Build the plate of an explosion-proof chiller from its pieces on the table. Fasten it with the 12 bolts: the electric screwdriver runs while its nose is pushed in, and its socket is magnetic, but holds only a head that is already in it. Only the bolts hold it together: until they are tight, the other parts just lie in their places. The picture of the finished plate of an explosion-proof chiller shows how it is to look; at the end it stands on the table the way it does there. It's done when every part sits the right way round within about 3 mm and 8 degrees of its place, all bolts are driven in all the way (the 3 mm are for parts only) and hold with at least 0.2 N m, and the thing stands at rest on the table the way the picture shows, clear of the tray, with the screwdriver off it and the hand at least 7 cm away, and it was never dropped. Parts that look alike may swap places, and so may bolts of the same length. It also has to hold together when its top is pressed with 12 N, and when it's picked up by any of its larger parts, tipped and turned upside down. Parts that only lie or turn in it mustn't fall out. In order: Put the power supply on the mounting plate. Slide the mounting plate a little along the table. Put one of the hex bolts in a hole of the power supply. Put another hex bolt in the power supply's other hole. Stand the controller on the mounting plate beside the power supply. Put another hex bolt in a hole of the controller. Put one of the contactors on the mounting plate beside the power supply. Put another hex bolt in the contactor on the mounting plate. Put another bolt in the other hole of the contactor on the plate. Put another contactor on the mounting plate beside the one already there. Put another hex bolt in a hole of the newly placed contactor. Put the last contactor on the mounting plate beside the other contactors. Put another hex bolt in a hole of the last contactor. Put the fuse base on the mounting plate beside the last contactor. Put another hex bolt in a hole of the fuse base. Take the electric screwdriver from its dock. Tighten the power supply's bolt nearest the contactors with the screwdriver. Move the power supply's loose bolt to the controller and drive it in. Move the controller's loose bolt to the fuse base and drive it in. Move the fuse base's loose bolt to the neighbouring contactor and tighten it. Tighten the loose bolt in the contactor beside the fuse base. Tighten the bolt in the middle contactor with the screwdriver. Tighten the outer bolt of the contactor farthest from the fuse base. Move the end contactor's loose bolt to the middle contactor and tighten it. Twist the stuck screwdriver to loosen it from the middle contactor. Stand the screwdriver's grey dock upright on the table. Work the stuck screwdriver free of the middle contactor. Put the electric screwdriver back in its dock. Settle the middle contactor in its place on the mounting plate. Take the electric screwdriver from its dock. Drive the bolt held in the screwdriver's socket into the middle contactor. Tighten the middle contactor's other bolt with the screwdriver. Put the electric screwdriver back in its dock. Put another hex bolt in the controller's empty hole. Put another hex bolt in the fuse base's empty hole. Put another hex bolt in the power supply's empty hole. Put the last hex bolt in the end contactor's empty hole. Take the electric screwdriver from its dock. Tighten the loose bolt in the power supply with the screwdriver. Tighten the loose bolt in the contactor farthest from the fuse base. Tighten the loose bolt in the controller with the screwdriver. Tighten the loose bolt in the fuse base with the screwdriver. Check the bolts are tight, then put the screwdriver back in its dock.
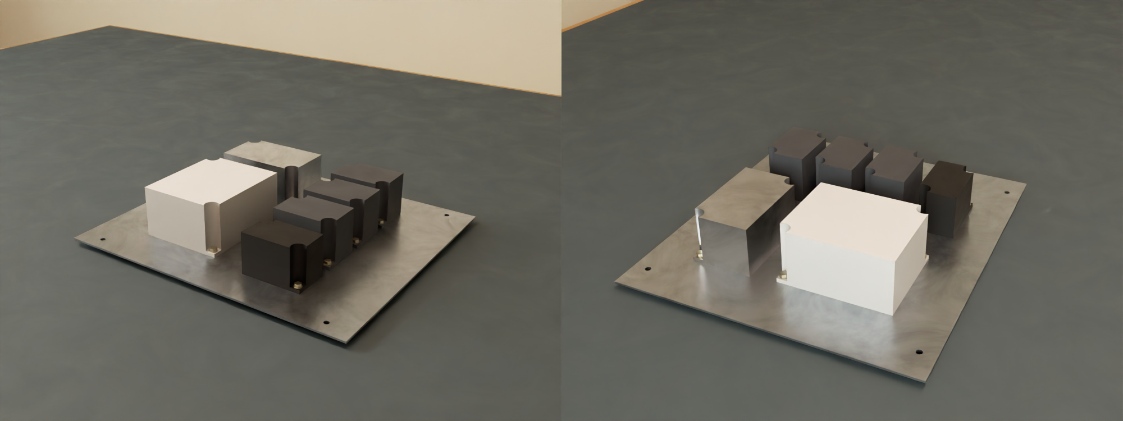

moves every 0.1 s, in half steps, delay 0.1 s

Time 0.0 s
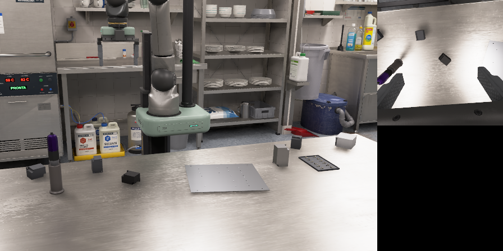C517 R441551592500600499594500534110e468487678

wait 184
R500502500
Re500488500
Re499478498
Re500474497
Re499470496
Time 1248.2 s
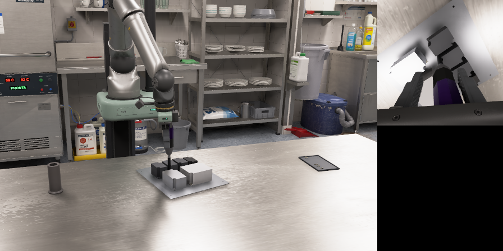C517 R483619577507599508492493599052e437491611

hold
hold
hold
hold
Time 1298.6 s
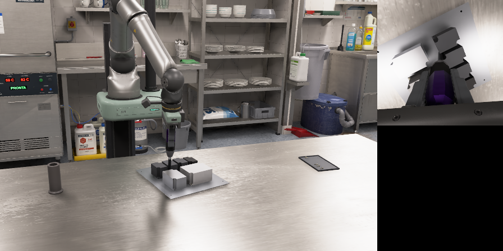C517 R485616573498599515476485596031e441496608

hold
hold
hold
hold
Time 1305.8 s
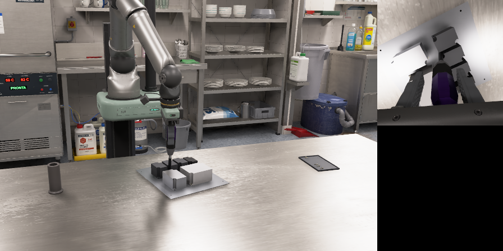C517 R485615575500600510477490597062e440492611

R500500503
hold
hold
hold
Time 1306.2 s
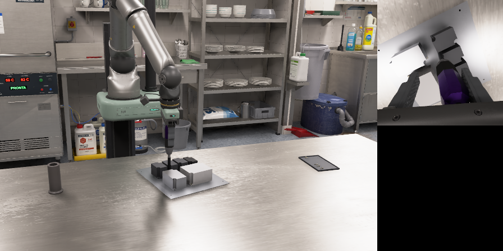C517 R485615576500600510476491597063e440492611

hold
hold
hold
hold
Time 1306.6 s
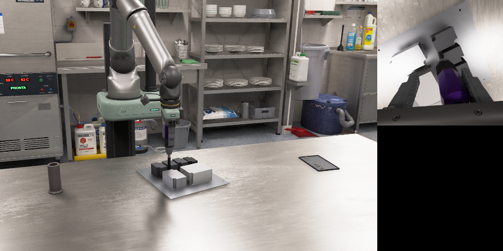C517 R485615576500600509477491597063e440492611

hold
hold
hold
hold
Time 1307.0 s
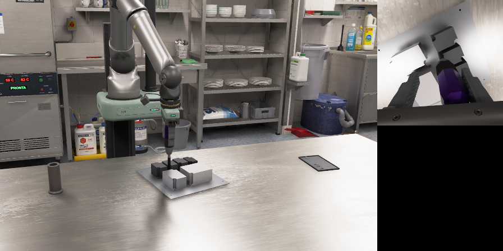C517 R485615576500600509477491597063e440492611

hold
hold
hold
hold
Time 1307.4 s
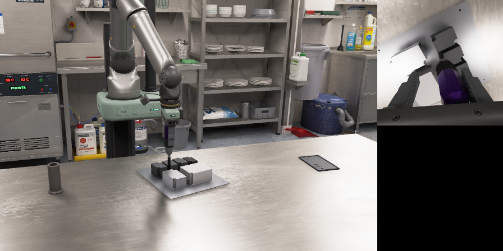C517 R485615576500600509476491597063e440492611

hold
hold
hold
hold
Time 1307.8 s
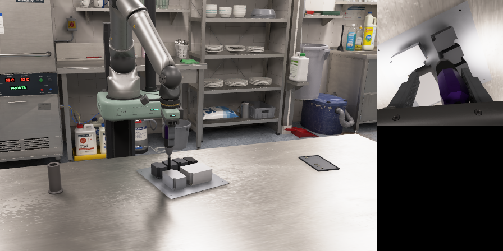C517 R485615576500600509476491597063e440492611

hold
hold
hold
hold
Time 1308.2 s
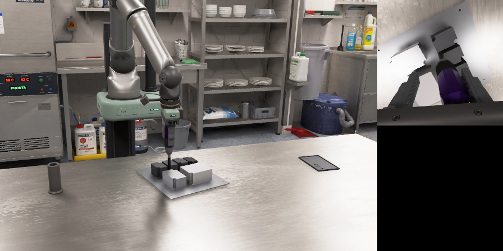C517 R485615576500600509476491597063e440492611

hold
hold
hold
hold
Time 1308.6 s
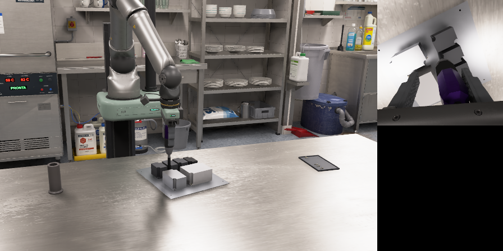C517 R485615576500600509476491597063e440492611

hold
hold
hold
hold
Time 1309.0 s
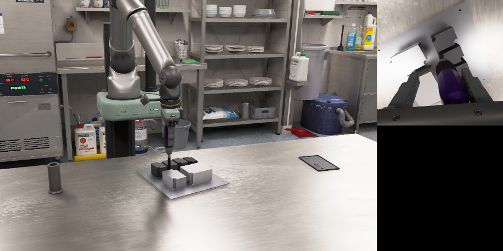C517 R485615576500600509476491597063e440492611

hold
hold
hold
hold
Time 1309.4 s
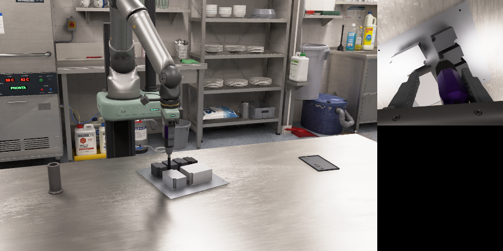C517 R485615576500600509476491597063e440492611

hold
hold
hold
hold
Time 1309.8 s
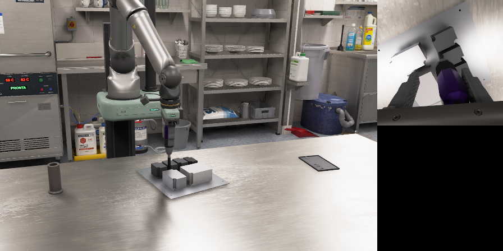C517 R485615576500600509476491597063e440492611

hold
hold
hold
hold
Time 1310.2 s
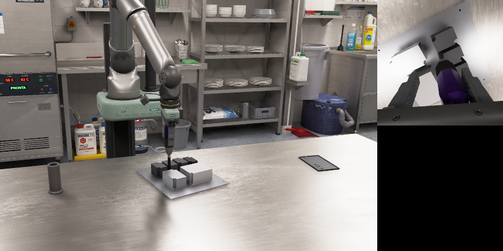C517 R485615576500600510476491597063e440492611

hold
hold
hold
hold
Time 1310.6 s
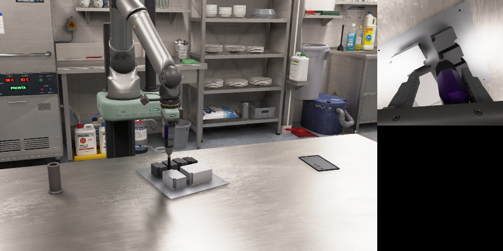C517 R485615576500600510476491597063e440492611

hold
hold
hold
hold
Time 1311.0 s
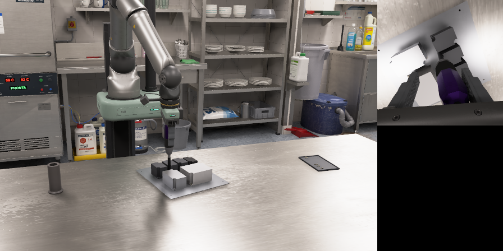C517 R485615576500600510476491597063e440492611

hold
hold
hold
hold
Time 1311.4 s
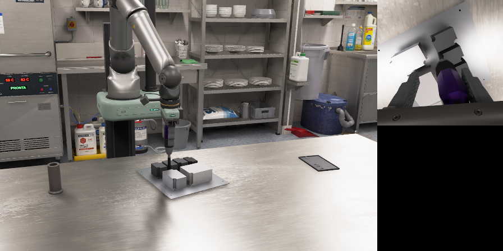C517 R485615576500600509476491597063e440492611

hold
hold
hold
R500502497499498498500
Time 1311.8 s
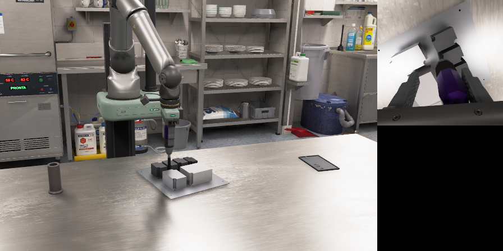C517 R485615576500600509476491597063e440492611

R498504501496496498500
R498504504493494498500
R500506506492494499500
R498506510492494499500
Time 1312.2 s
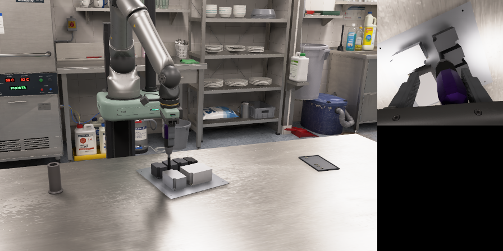C517 R485616577501600505473495596062e440491613

R498506510493494498500
R498504507494496500500
R500502506
R500500503497498500500
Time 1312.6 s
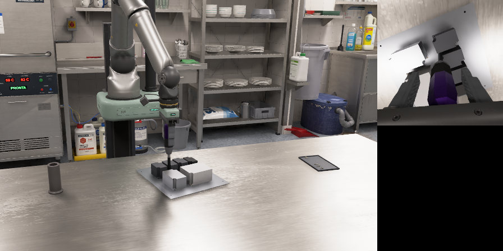C517 R484617579501600500470500595062e441489615

hold
hold
hold
hold
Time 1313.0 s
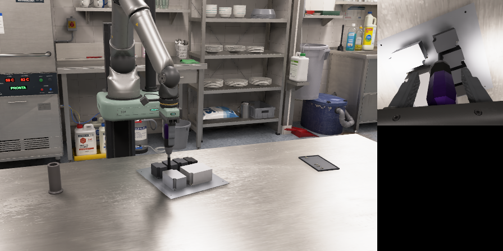C517 R484617579502600499469501595062e442488616

hold
hold
hold
hold
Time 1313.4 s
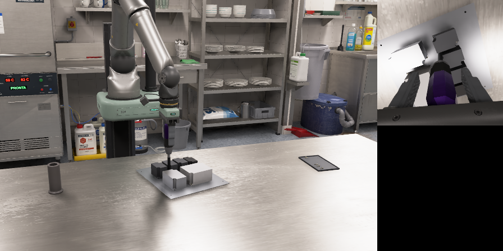C517 R484617579502600499469501595062e442488616

hold
hold
hold
hold
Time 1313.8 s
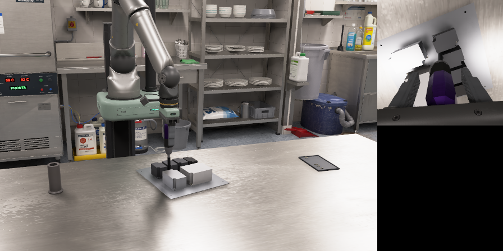C517 R484617579502600499469501595062e442488616

hold
hold
hold
hold
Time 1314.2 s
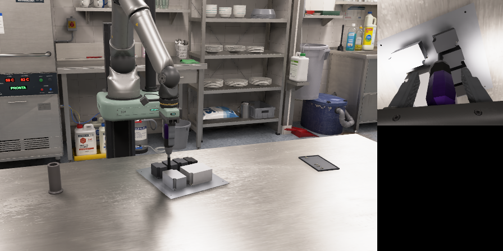C517 R484617579502600499469501595062e442488616

hold
hold
hold
hold
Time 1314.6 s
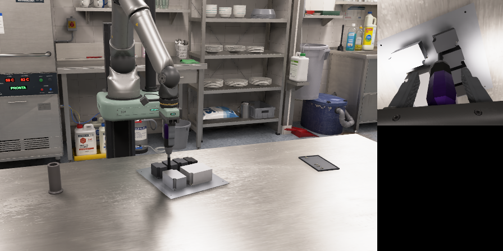C517 R484617579502600499469501595062e442488616

hold
hold
hold
hold
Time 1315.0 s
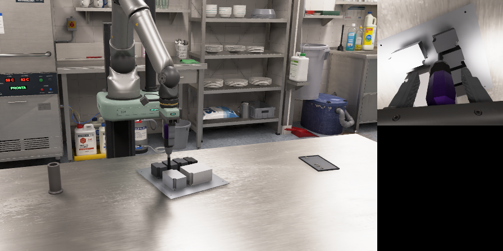C517 R484617579502600499469501595062e442488616

hold
hold
hold
hold
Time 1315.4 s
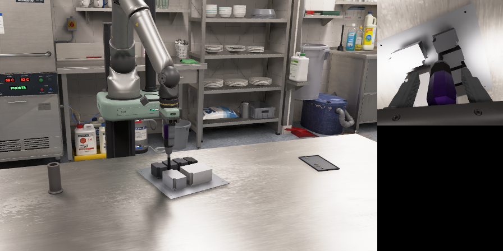C517 R484617579502600499469501595062e442488616

hold
hold
hold
hold
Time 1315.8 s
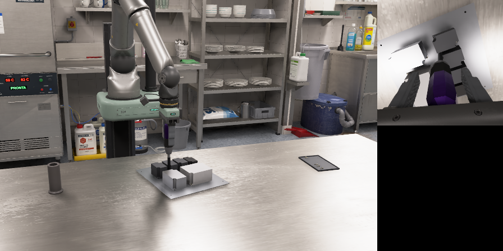C517 R484617579502600499469501595062e442488616

hold
hold
hold
hold
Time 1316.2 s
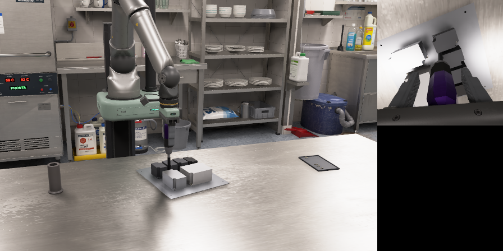C517 R484617579502600499469501595062e442488616

hold
hold
hold
hold
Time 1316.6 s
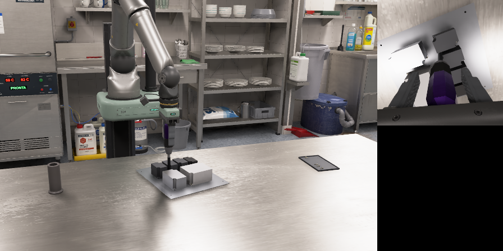C517 R484617579502600499469501595062e442488616

hold
hold
hold
hold
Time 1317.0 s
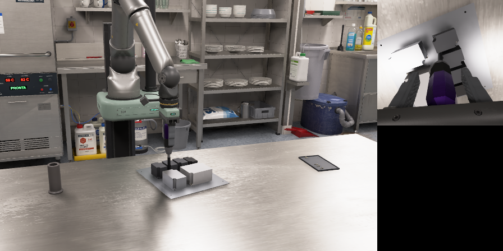C517 R484617579502600499469501595062e442488616

hold
hold
hold
hold
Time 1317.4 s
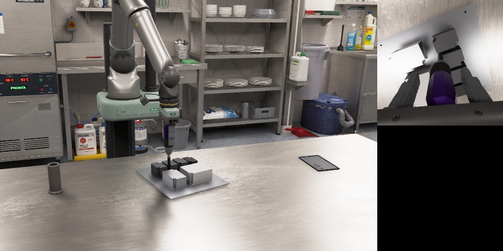C517 R484617579502600499469501595062e442488616

hold
hold
hold
R500500500500498500494
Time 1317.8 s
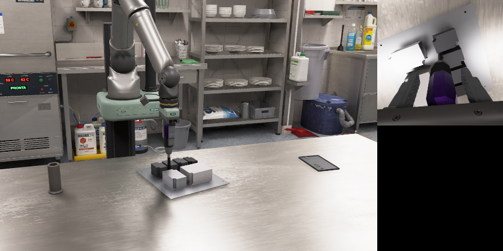C517 R484617579502600499469501595062e442488616

R500500500500492500500
R498500501499486498500
R498500501499484498500
R498500501499486498500
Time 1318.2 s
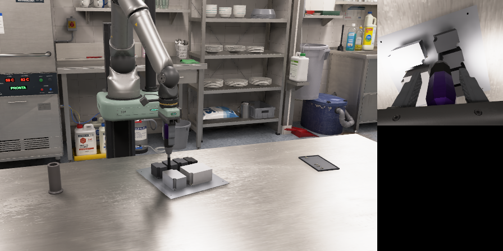C517 R484617579502600499462502593056e441488615

hold
hold
hold
hold
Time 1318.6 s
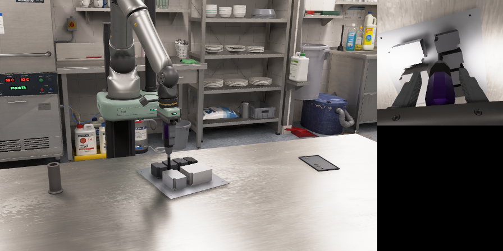C517 R484617579503600499458502591056e440488615

hold
R500500500500500500460
R500500500500500500460
R500500500500500500460
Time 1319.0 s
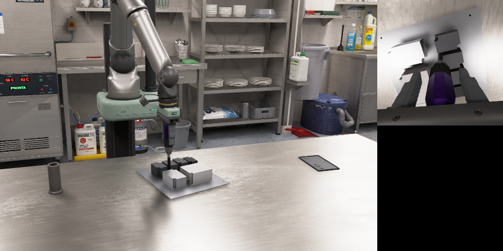C517 R484617579503600499458502591056e440488615

hold
hold
R500500500500500500460
R500500500500500500490
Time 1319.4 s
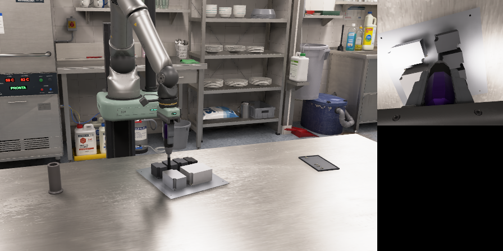C517 R484617579503600498458503591030e440488615

R500500500500500500490
R502500499502498499490
hold
hold
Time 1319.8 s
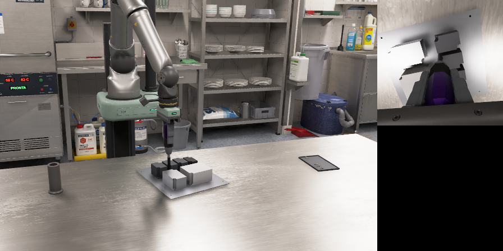C517 R483617579503600498457503590031e440488615

hold
hold
R500500500502500499490
R502502499502500499490
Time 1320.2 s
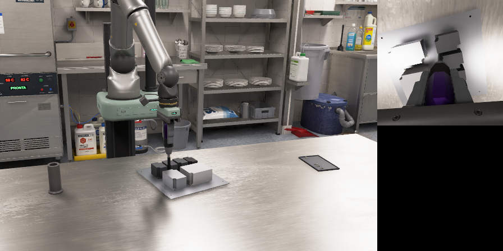C517 R483617579502600498457503590030e440488616

R503502500502500499490
R501500502502500499490
hold
R502500499502500499490
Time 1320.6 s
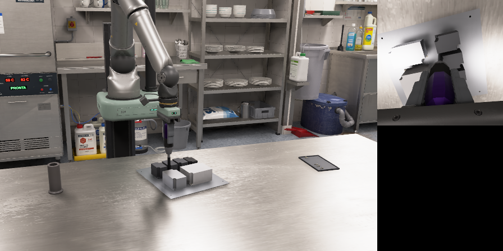C517 R483617579502600498457503590031e441488616

R503500500502500499490
R503502500502500499470
R503500500
hold
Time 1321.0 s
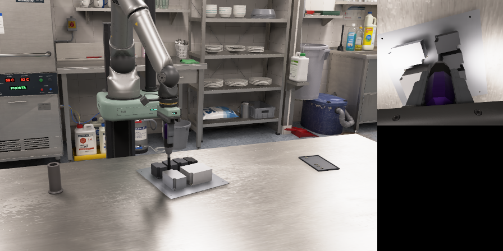C517 R483617579501600498458502591031e441488616

hold
hold
R501502502500500497500
R503500503499500496500
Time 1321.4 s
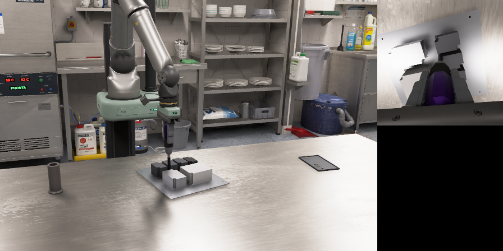C517 R483617579501600498458503591031e441488616

R501500504497500497500
R502500506
R502502506495500497500
R502502506
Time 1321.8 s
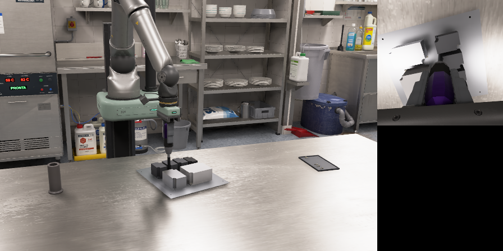C517 R483617580502600495458505591031e442487617

hold
hold
hold
hold
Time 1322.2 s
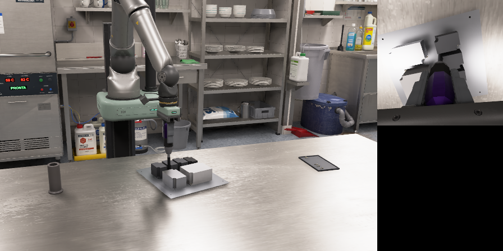C517 R483617580501600496458504591030e442487617

hold
hold
hold
hold
